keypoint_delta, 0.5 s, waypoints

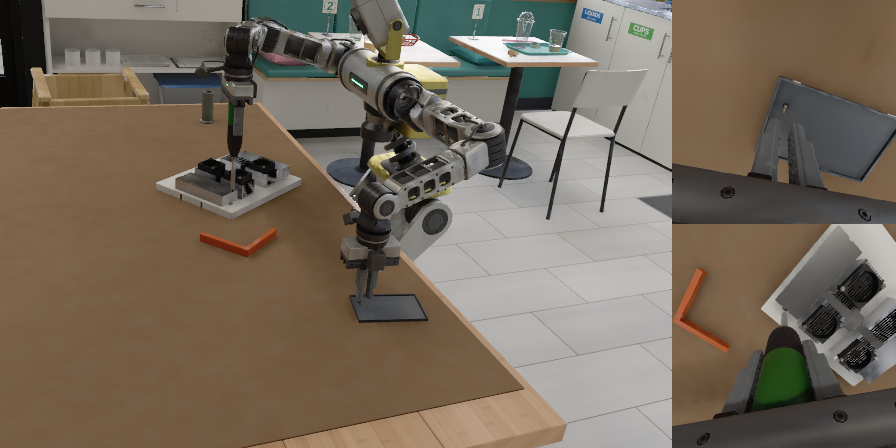R -184 592 1680, 0 100 0, -39 0 92, 37. L 142 778 1275, 0 100 0, 95 0 30, 10. Base. Camera 818, 5 44 90, 99 -11 0

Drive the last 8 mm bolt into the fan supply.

R499528502485499534514499466 L501520506498499498498499498 B500500500
